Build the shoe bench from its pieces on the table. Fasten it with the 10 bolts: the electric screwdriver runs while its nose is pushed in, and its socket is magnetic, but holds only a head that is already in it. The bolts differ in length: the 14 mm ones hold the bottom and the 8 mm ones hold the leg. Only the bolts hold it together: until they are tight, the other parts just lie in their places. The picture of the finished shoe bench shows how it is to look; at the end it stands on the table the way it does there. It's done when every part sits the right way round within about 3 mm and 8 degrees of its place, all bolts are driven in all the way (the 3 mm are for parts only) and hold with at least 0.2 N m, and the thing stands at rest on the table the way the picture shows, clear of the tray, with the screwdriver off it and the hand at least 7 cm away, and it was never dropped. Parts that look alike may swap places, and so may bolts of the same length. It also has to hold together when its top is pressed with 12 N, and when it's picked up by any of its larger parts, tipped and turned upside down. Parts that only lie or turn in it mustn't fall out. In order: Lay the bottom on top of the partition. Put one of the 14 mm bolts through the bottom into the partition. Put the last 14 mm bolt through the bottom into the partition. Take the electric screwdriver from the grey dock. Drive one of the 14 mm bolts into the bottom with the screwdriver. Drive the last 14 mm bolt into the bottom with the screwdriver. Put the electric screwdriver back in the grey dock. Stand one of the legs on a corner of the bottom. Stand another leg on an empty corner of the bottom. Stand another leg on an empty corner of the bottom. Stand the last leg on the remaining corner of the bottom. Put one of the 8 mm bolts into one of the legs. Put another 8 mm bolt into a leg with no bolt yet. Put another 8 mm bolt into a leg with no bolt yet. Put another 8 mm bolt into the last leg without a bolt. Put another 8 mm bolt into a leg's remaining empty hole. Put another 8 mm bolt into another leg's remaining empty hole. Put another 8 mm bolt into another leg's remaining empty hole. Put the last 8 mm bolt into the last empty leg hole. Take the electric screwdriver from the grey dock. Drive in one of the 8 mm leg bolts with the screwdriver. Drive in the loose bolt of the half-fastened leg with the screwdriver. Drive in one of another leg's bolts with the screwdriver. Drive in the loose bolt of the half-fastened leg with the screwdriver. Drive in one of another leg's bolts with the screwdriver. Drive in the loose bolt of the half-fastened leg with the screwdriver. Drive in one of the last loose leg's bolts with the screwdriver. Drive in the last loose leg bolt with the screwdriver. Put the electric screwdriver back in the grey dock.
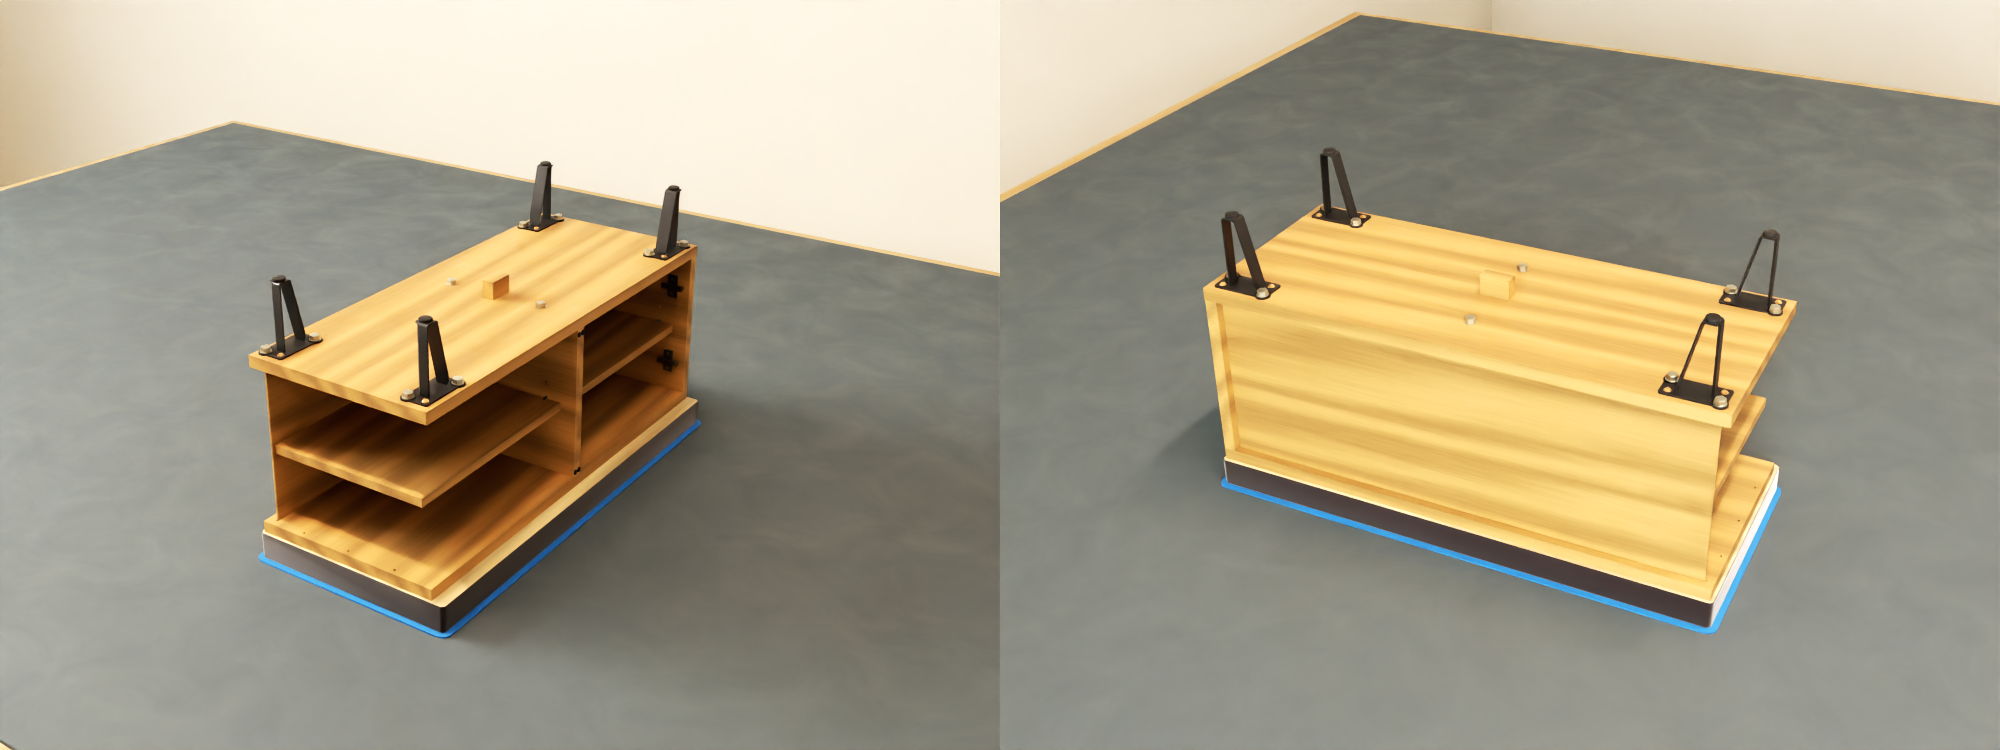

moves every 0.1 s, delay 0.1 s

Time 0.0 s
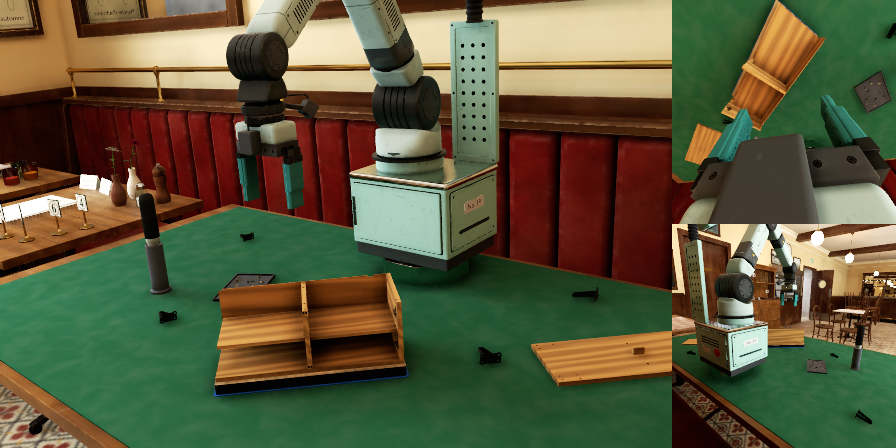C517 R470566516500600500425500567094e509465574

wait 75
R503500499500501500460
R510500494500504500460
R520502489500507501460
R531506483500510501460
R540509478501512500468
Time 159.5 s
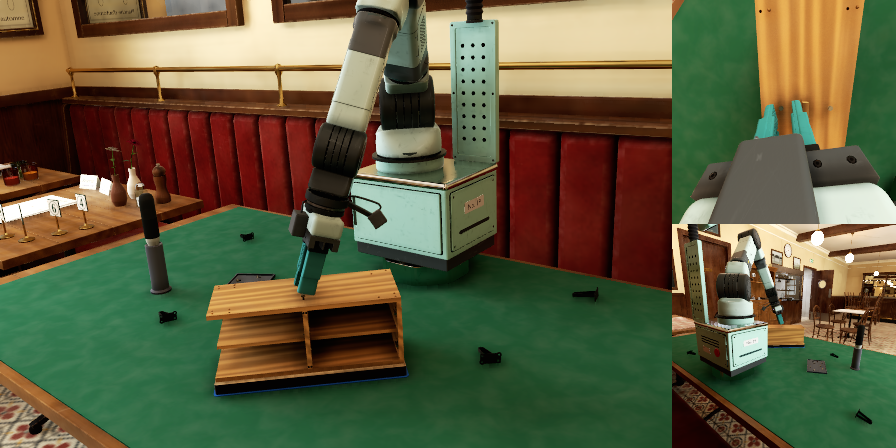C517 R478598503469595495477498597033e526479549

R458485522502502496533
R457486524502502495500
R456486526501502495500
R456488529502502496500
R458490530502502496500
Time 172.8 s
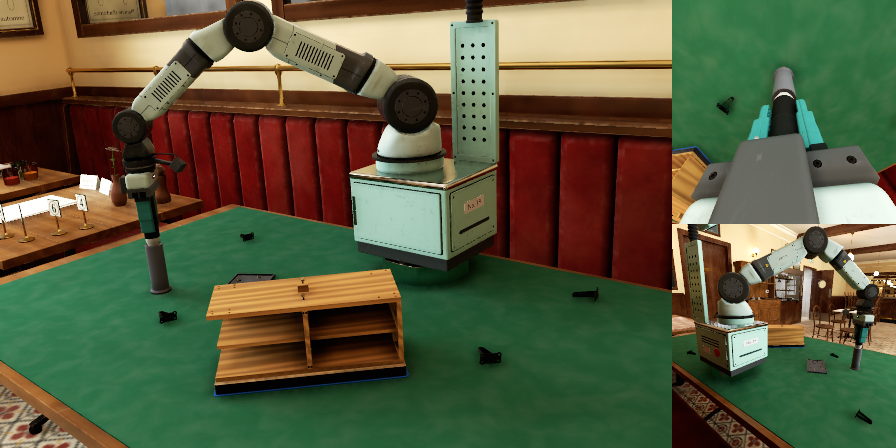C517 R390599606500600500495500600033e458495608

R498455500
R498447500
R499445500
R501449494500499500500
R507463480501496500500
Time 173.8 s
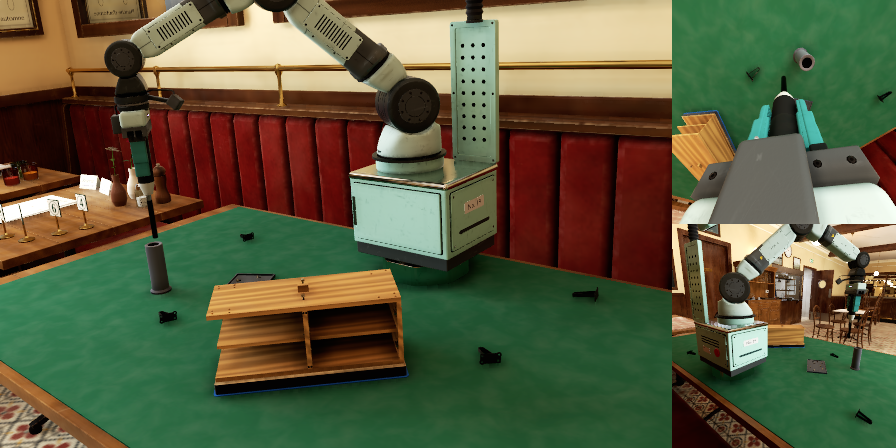C517 R399565586499600502479498598033e475476599

R528496453501488500500
R530496453501488499500e517489487
R532495454500488500500
R533496458500488500500
R536496457500488500500
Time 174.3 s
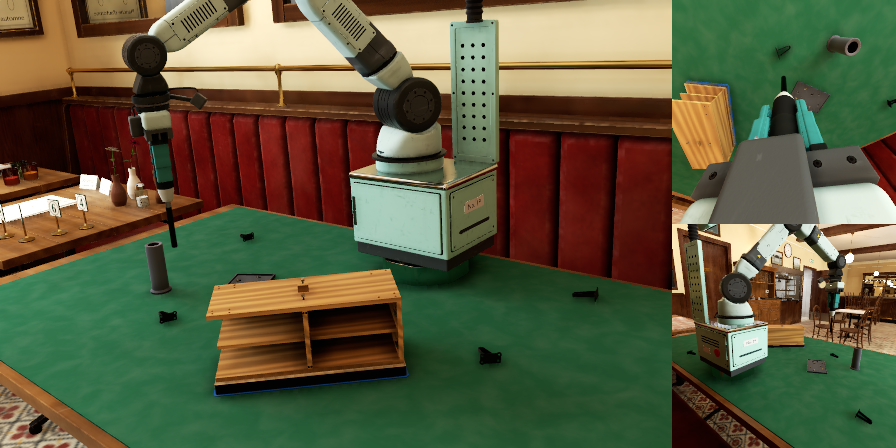C517 R416563562498600503459496591033e485470592

R537497459500488499500
R538497461500488499500
R540497462500487500500
R542496463500487500500
R543495464500487499500
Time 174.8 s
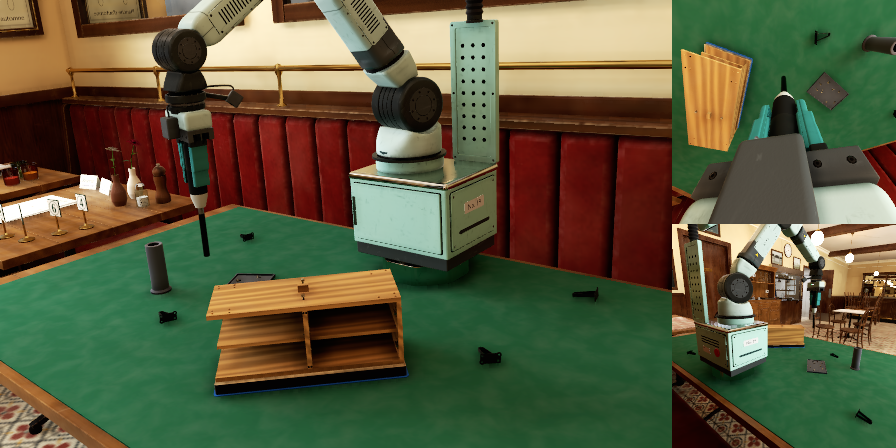C517 R438562542498600504439496579033e496465586

R544495467500487499500
R545496470499486499500
R547497472499486499500
R547498473499486499500
R546501474498486499500
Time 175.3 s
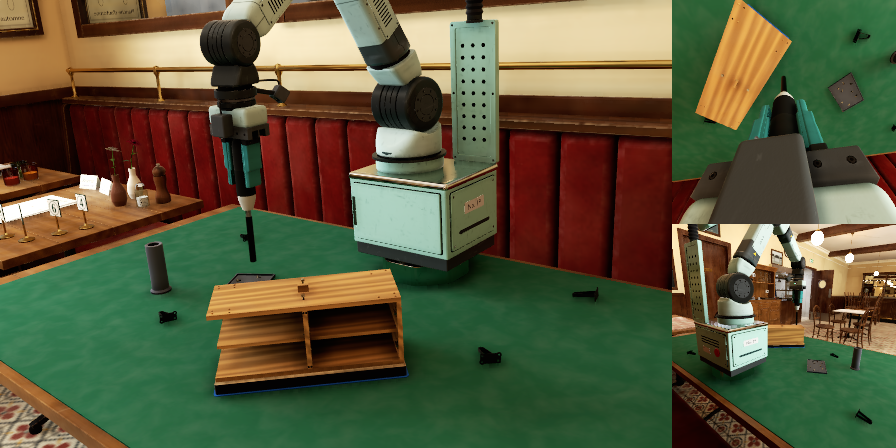C517 R463560527498600502421497561033e505462584

R540504478498488499500
R531505483499491498500
R519504489499495499500
R509502495
hold
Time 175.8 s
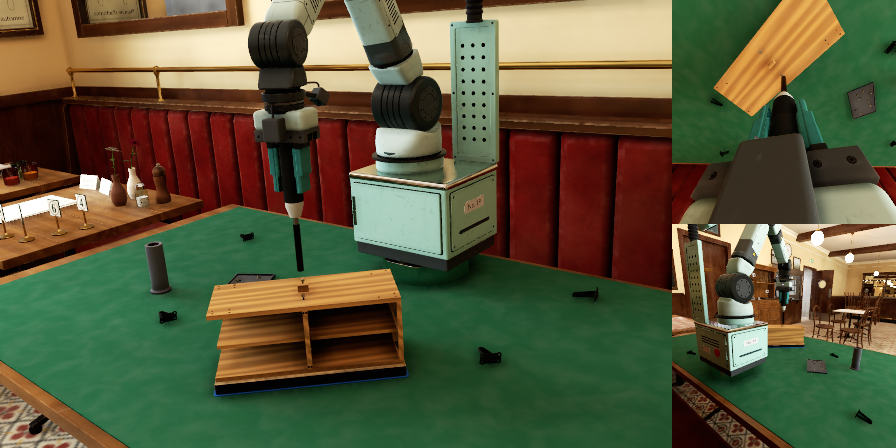C517 R480563518500600500412500547033e509461582

hold
hold
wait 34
R500500500
R498504500
R497507500
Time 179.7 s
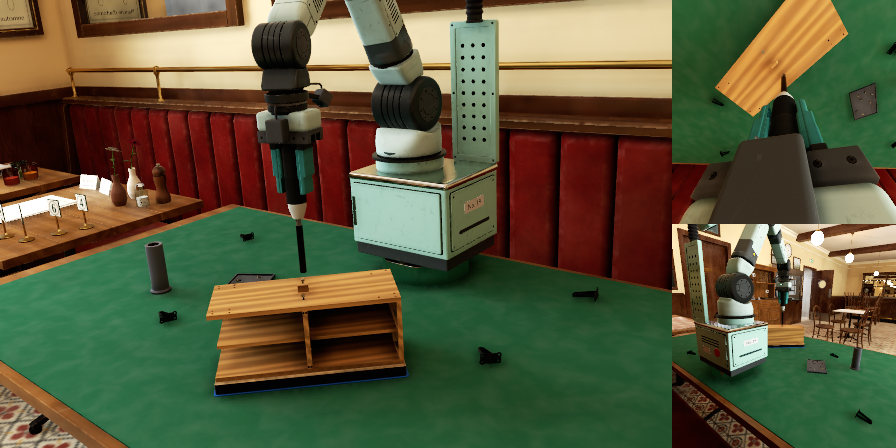C517 R480563518500600500412500547033e508462582

R498506500
R499503499
hold
R500500500
R500501501
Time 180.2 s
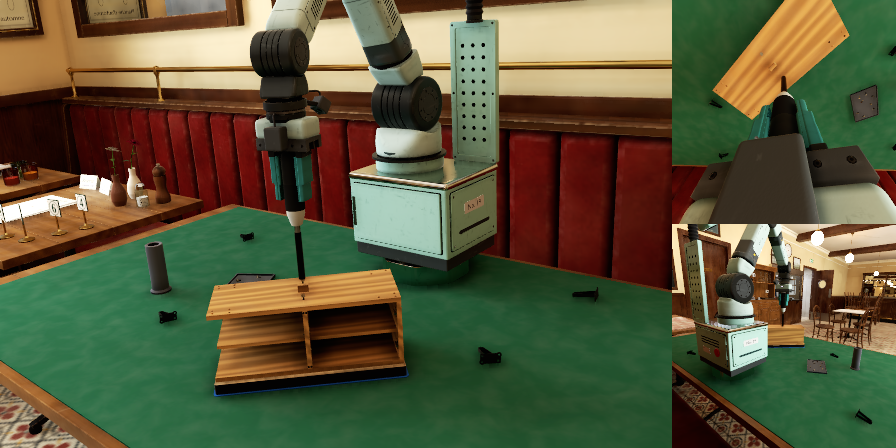C517 R479566518500600500412500547033e508462581

hold
hold
hold
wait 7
R499500501
R499500502
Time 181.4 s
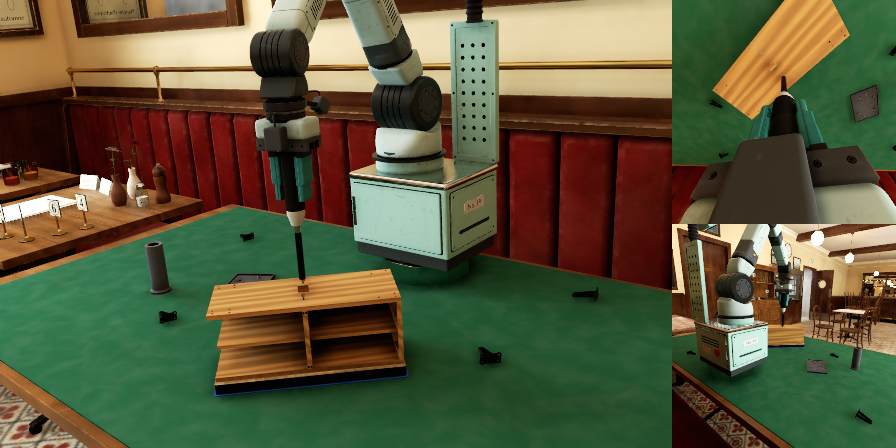C517 R479566518500600499412500547033e507462581

R500500502
R502501501
R502500500
R502500499
R501500498
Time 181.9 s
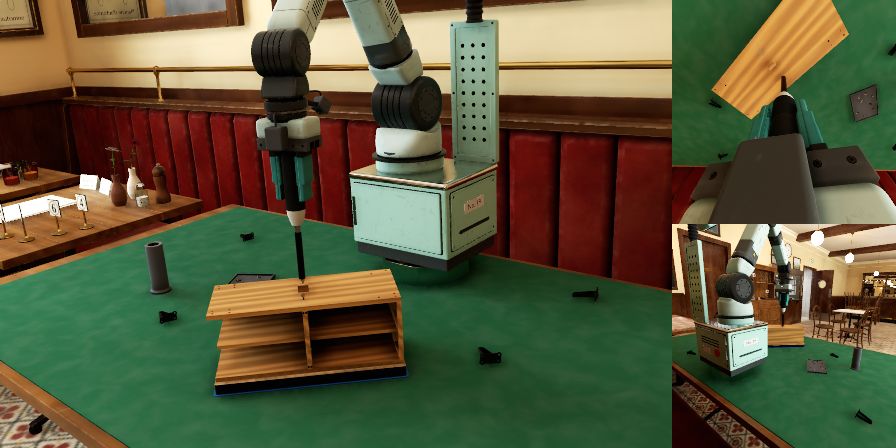C517 R479566519500600500412500547033e508462581

R501500497
R500500497
R499500498
R498500499
R498501500
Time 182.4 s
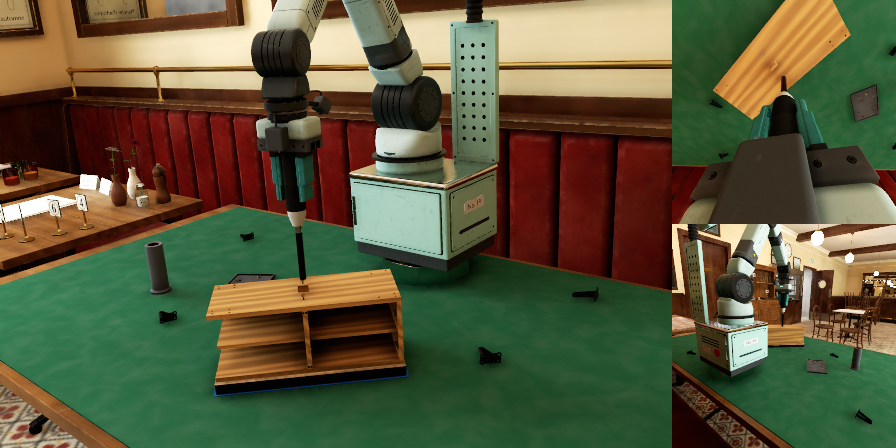C517 R479566518500600500412500547033e507463580

R498500501
R498500501
R498500502
R500501502
R501500503
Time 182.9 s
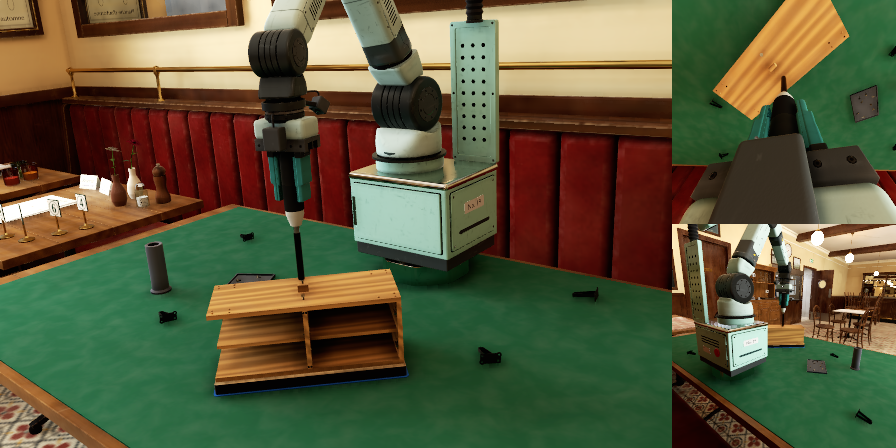C517 R478566518500600499412501547033e507462581

hold
R501500500
R501500498
hold
hold
